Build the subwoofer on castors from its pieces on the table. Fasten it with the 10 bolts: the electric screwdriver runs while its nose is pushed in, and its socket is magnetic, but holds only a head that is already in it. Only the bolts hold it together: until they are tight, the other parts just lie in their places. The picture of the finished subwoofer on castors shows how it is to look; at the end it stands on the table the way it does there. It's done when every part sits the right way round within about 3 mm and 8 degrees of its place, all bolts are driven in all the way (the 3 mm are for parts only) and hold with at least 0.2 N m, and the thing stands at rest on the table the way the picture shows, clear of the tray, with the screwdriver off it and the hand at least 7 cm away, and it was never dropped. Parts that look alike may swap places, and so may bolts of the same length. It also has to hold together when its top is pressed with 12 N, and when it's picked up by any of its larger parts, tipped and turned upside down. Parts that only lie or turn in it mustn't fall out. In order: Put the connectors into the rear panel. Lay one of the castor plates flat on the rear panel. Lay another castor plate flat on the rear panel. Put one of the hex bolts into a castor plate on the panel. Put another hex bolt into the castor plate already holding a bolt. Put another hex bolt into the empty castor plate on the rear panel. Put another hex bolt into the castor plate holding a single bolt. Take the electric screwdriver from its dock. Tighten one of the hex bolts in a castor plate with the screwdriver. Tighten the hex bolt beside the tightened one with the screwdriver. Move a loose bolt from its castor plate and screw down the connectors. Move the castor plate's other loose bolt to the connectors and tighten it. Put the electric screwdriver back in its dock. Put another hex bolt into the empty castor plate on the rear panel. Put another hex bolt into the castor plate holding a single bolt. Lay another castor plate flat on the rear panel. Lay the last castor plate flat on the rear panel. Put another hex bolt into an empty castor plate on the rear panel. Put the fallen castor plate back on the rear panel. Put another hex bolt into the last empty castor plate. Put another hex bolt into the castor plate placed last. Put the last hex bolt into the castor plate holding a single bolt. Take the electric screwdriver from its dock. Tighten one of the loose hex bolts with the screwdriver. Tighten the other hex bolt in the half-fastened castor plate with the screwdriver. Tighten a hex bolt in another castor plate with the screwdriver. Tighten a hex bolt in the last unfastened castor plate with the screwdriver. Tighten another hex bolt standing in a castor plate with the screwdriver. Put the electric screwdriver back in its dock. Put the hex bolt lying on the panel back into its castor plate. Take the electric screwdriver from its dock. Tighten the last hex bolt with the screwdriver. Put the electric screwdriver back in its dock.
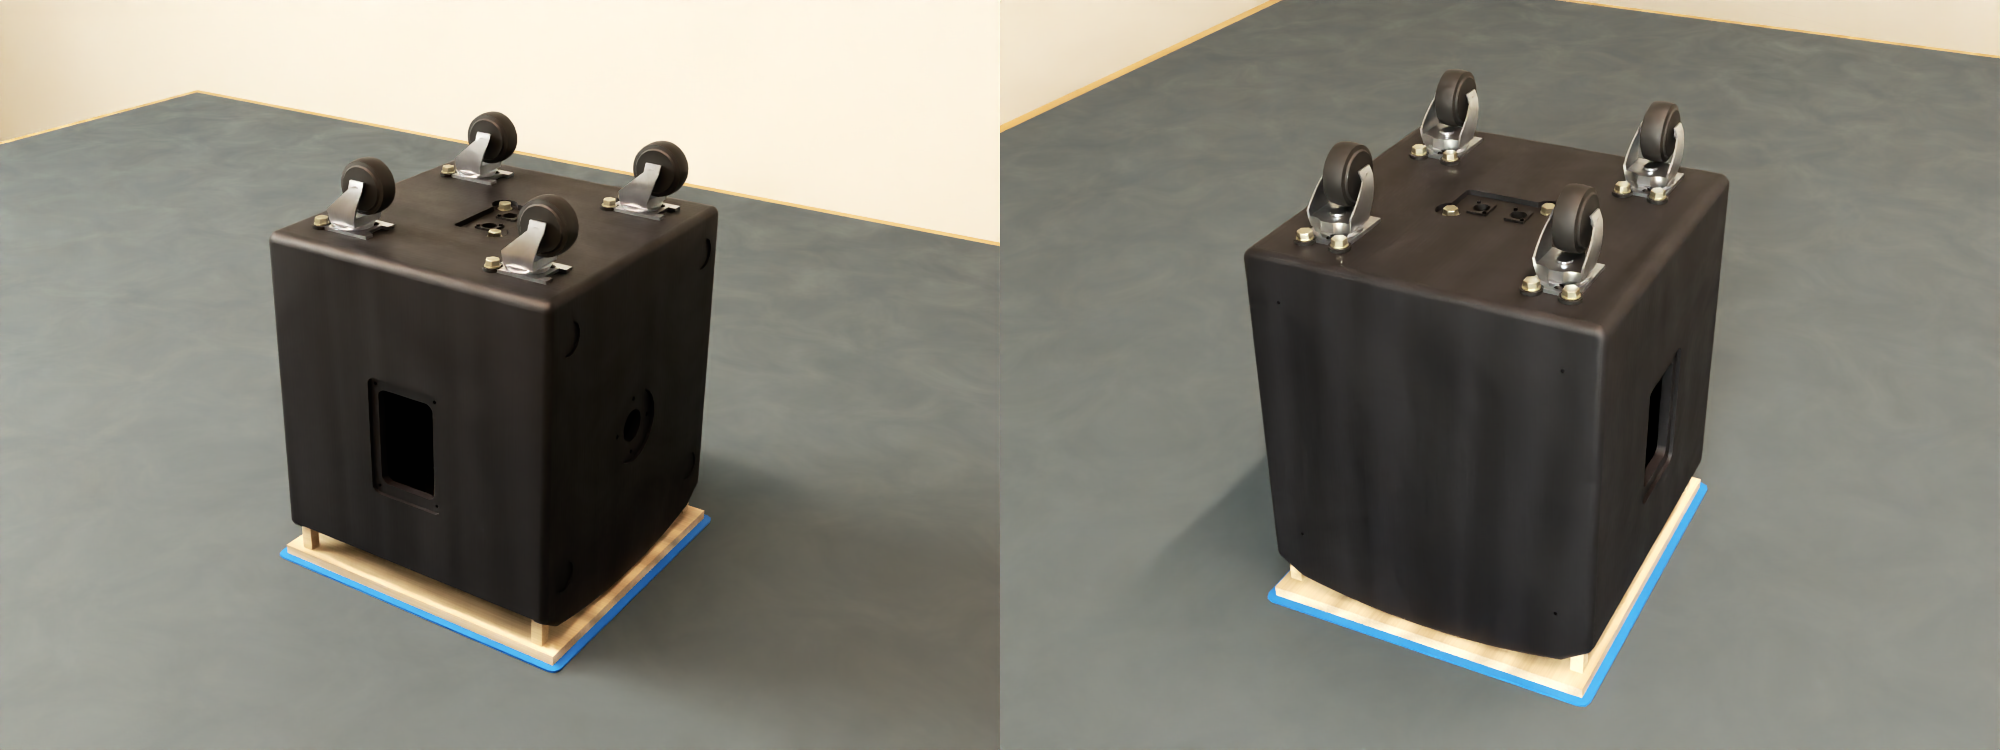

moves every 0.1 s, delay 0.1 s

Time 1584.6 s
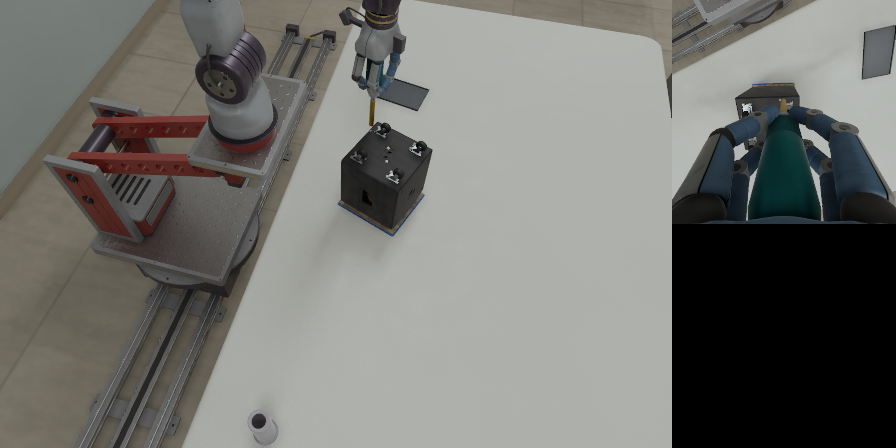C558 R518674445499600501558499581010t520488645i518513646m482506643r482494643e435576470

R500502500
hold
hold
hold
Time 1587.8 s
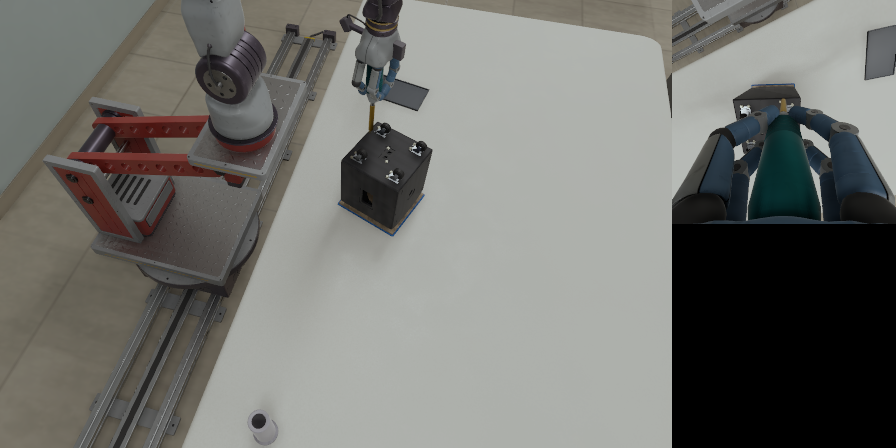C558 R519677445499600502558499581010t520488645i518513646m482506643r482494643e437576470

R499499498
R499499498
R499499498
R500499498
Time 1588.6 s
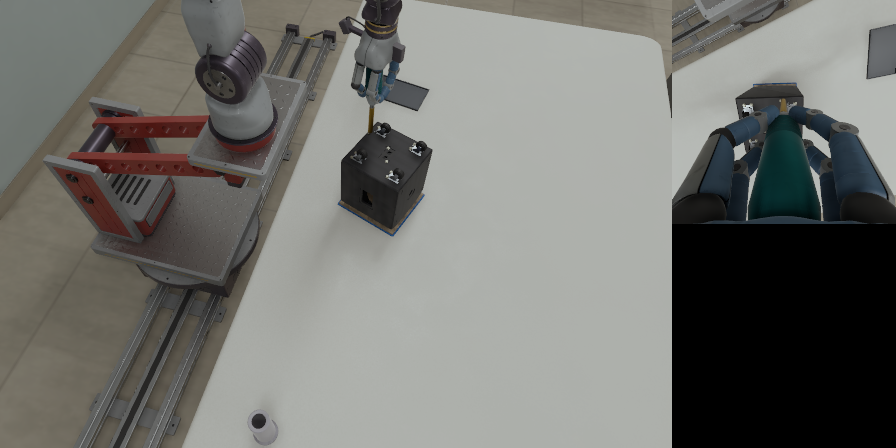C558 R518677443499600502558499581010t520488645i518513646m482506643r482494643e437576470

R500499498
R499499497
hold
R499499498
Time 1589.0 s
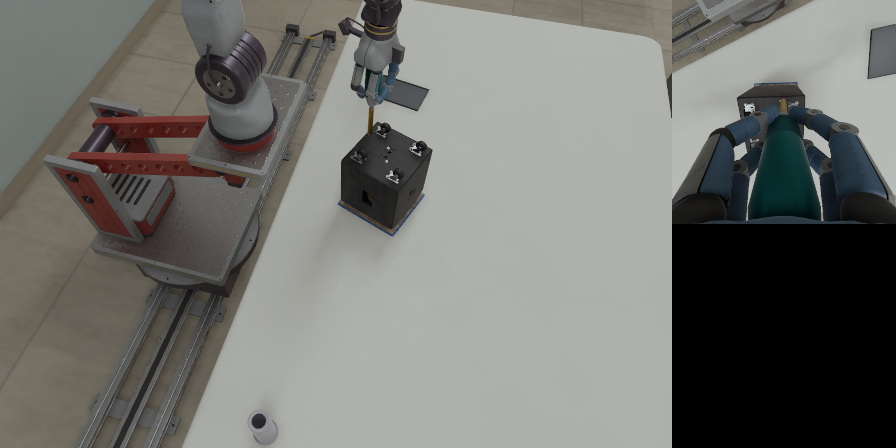C558 R518677442499600502558499581010t520488645i518513646m482506643r482494643e437576470

R500499498
R500499497
hold
R499499498
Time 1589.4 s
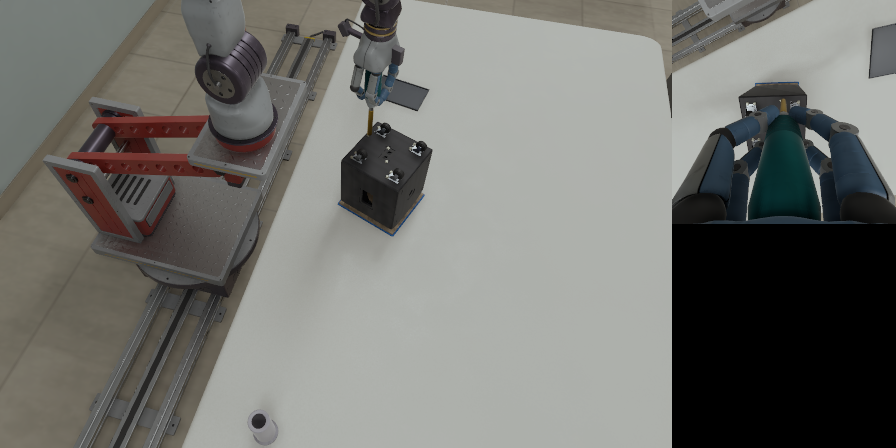C558 R518677441499600502558499581010t520488645i518513646m482506643r482494643e437576470

R499499498
R499499498
hold
R500499499
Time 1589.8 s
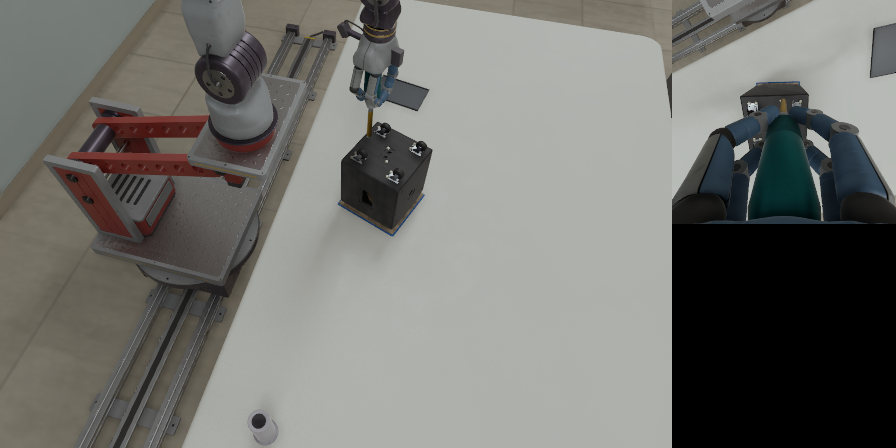C558 R517677441499600502558499581010t520488645i518513646m482506643r482494643e437576470

hold
hold
hold
hold
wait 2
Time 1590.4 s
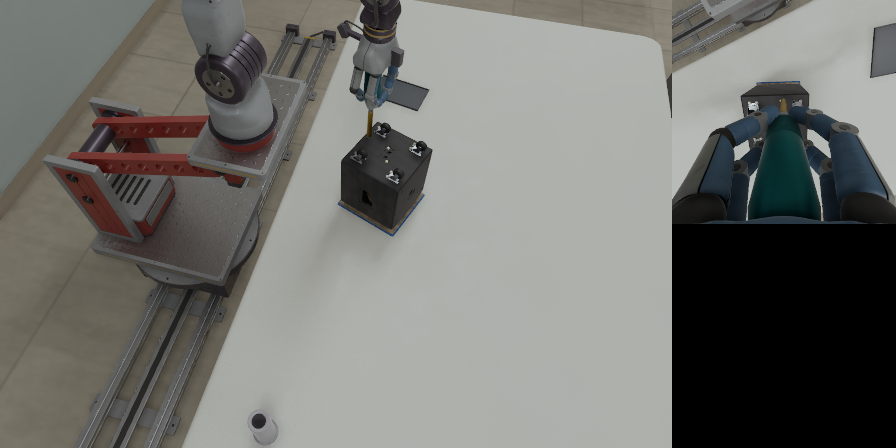C558 R517677440499600501558499581010t520488645i518513646m482506643r482494643e437576470

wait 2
R500497500
R500494500
R501491499
R503487497
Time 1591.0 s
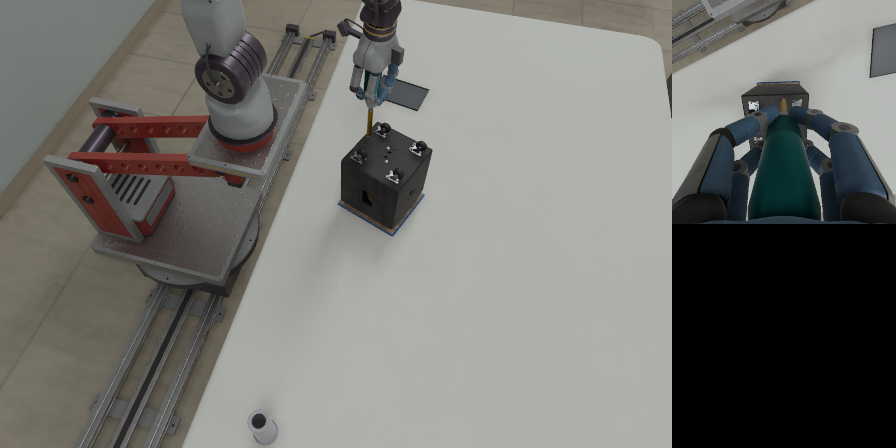C558 R517676440499600501558499581010t520488645i518513646m482506643r482494643e437576470

R505482495
R505481494
R505483495
R503488497
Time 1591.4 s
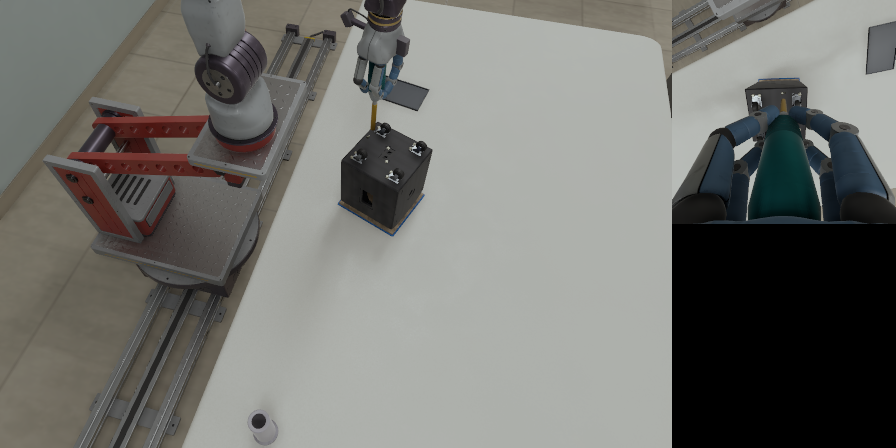C558 R519669438499600501558499581010t520488645i518513646m482506643r482494643e437576470

hold
hold
R500499500
hold
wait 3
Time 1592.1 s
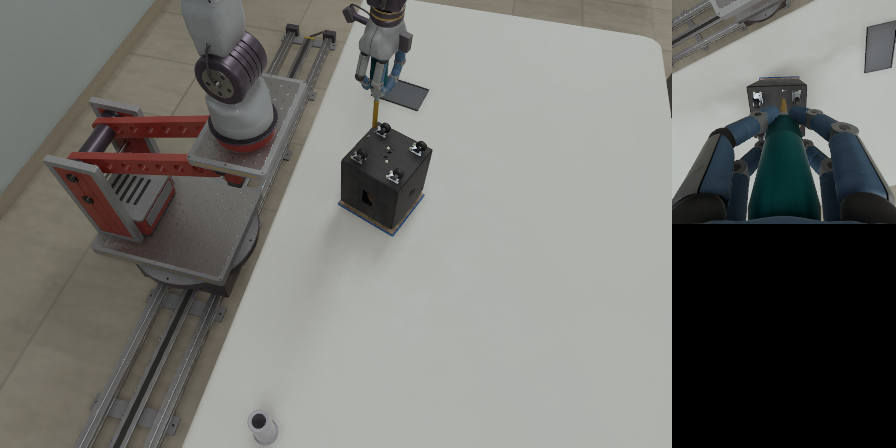C558 R520667438499600501558499581010t520488645i518513646m482506643r482494643e437576470

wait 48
R504499498
R510499496
R521499492
R530499489
R536499486
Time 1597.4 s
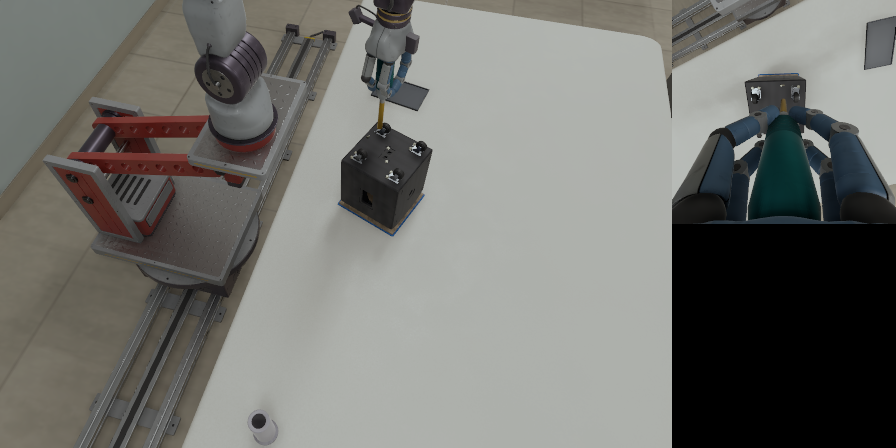C558 R524667436499600501558499581010t520488645i518513646m482506643r482494643e441576468

R536498486500500499500
R530499489
R521499492
R512499496
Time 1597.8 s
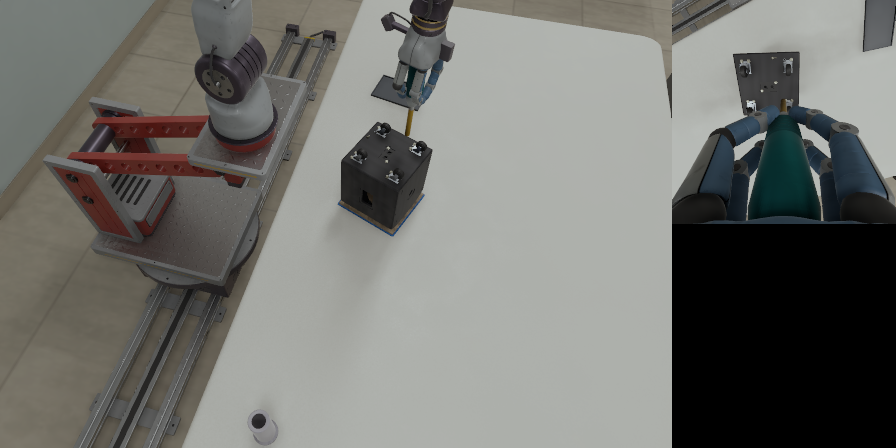C558 R538667431499600502558499581010t520488645i518513646m482506643r482494643e455577463

hold
hold
hold
hold
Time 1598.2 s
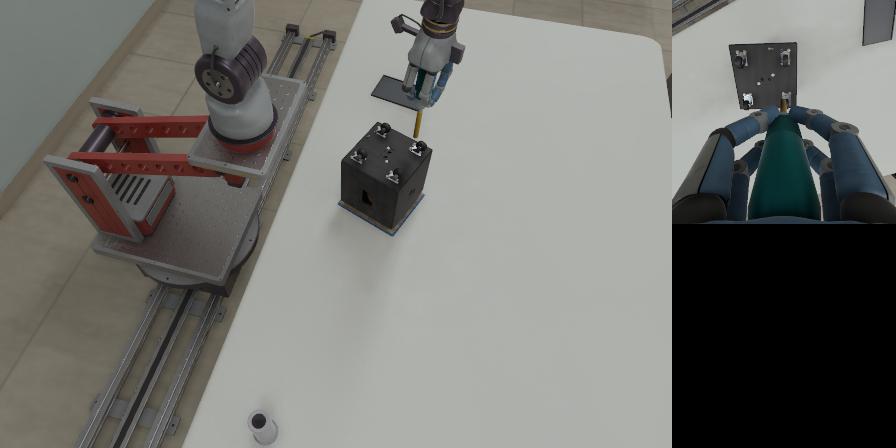C558 R542667430499600502558499581010t520488645i518513646m482506643r482494643e457578462

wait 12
R500500500
R499505501
R497510501
R497512502500500501500
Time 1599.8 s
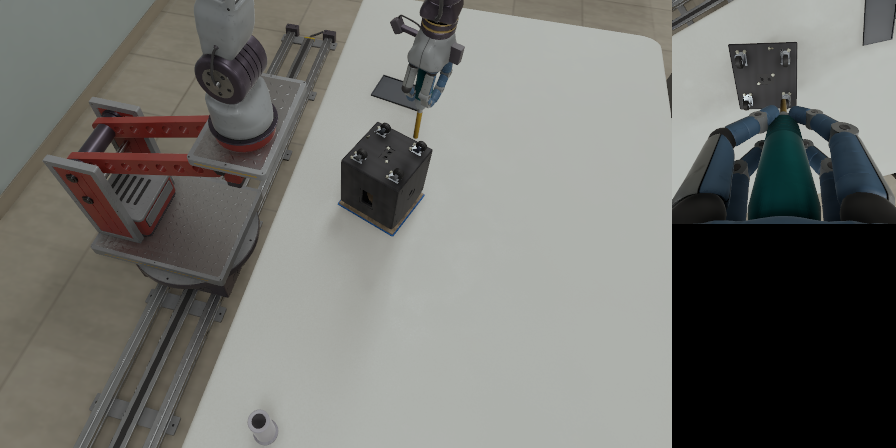C558 R541668430500600501558499581010t520488645i518513646m482506643r482494643e457578462

R497512502
R498511501
R499510500
R500508500
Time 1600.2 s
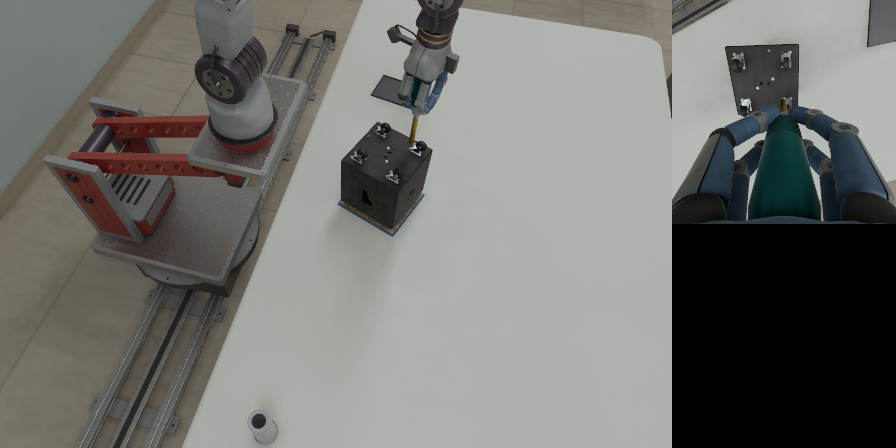C558 R540673431499600501558500581010t520488645i518513646m482506643r482494643e458578462

R500506501
R500503500
R500501500
hold
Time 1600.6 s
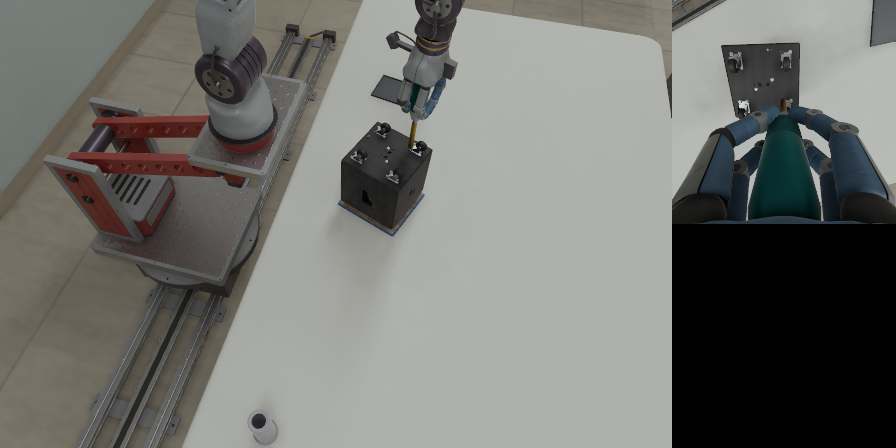C558 R540676431499600502558500581010t520488645i518513646m482506643r482494643e459578461

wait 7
R500500500
hold
R500501500
hold
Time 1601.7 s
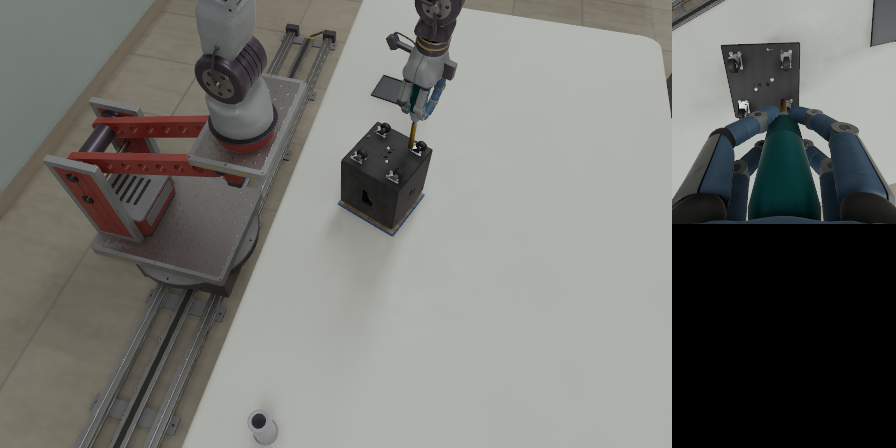C558 R540676431499600501558500581010t520488645i518513646m482506643r482494643e459578461

R500501500
hold
hold
R500501500
R500502500
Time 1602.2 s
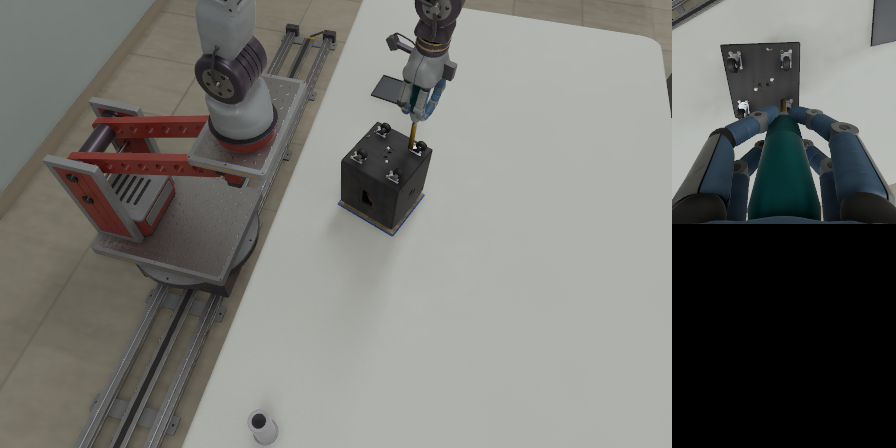C558 R540677431499600501558499581009t520488645i518513646m482506643r482494643e459578461

hold
R500502500
R500503500
hold
R499503500
R499503500
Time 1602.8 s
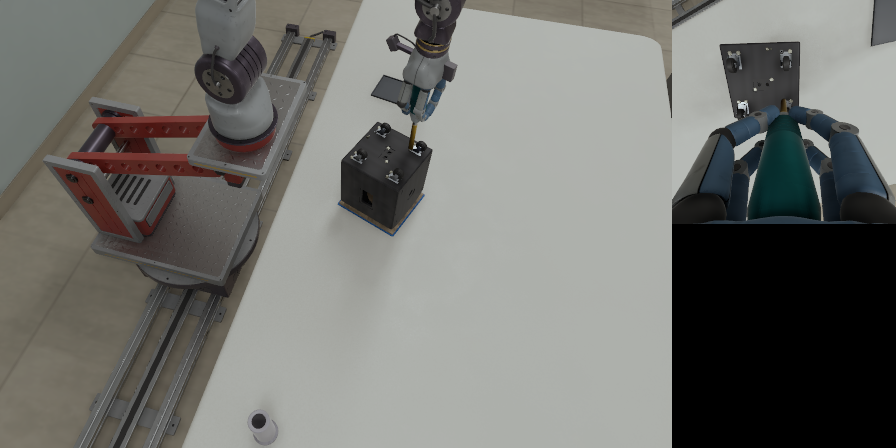C558 R540677431499600502558499581009t520488645i518513646m482506643r482494643e460578461

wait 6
R500502500
hold
R500503500
hold
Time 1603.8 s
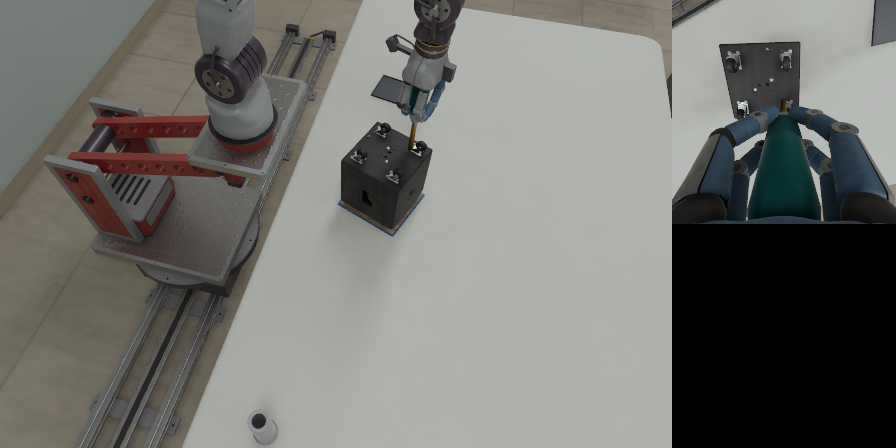C558 R540678431499600502558499581009t520488645i518513646m482506643r482494643e460578461

hold
R500503500
hold
hold
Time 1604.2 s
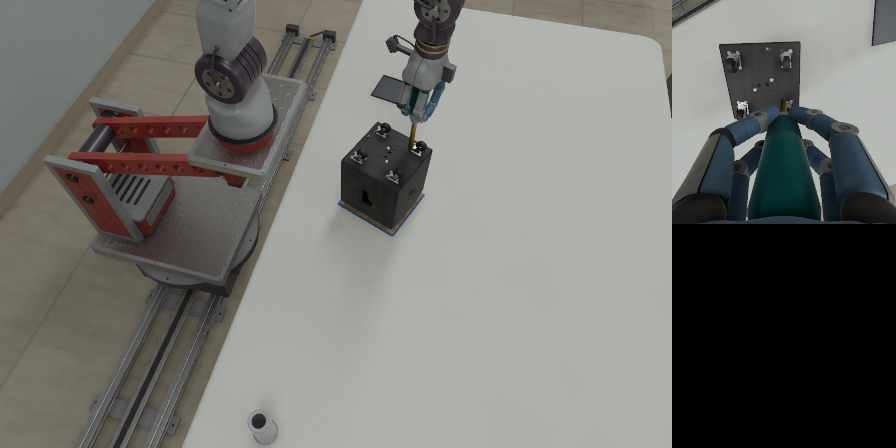C558 R540678431499600502558499581009t520488645i518513646m482506643r482494643e460578461

hold
hold
R500503500
hold
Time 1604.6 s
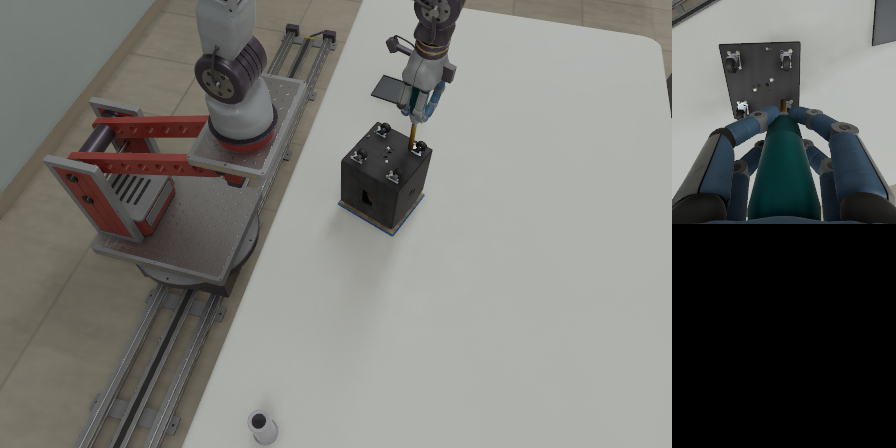C558 R540678431499600502558499581009t520488645i518513646m482506643r482494643e460578461

hold
hold
hold
R500503500
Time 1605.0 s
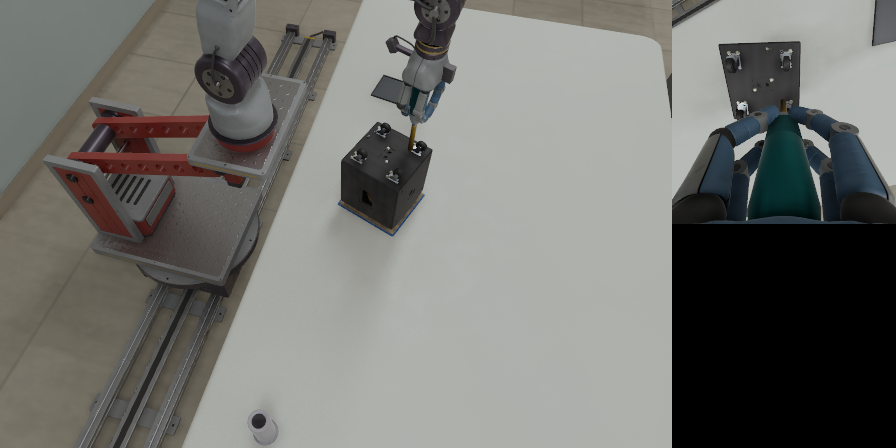C558 R540678431499600502558499581009t520488645i518513646m482506643r482494643e460578461

hold
hold
hold
hold
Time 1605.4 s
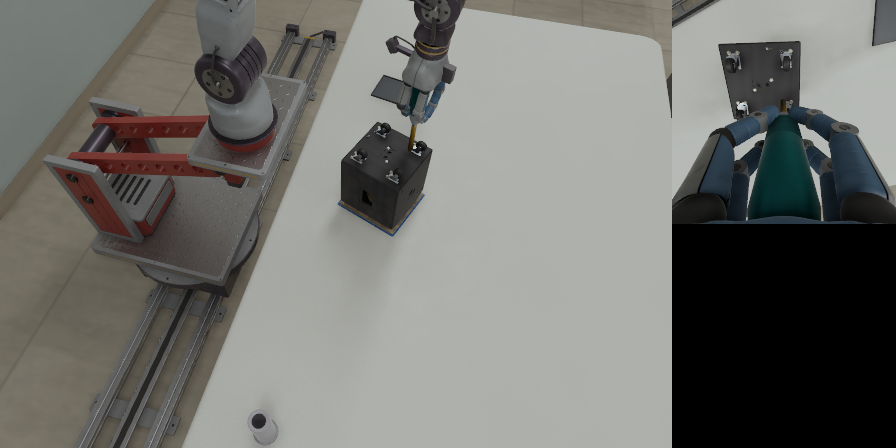C558 R540678431499600502558499581009t520488645i518513646m482506643r482494643e460578461

R500503500
hold
hold
hold
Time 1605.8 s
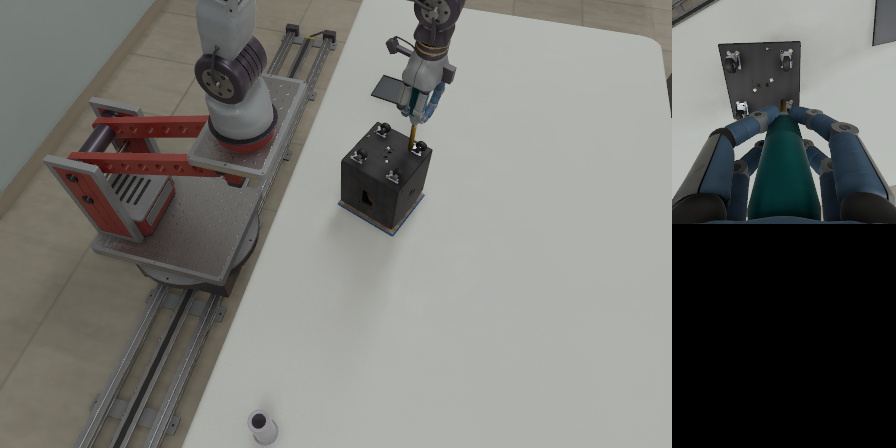C558 R540679431499600501558499581009t520488645i518513646m482506643r482494643e460578461

hold
R500503500
hold
hold
